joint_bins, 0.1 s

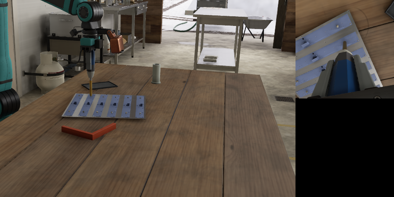R joints 31 -3 109 0 74 -16, 536 -284 145, 0 0 -100, 26 97 0, 31. Base. Camera 712 -1942 502, 4 96 -29, 100 -3 3

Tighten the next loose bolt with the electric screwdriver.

128 128 128 128 128 128 0 128 128 128
